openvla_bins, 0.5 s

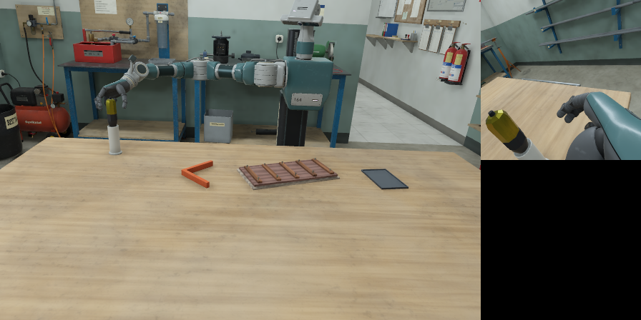R -497 -211 1411, 19 85 -50, -96 6 -26, 71, tips 15 4 124, 24 90 125, 6 90 125, -10 40 66, -21 39 60. Base. Camera 527, 4 -92 -38

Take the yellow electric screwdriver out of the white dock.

141 142 95 127 134 128 190 128 128 128 128 128 128 128 128 128 128 128 128 128 128 128 128 128 128
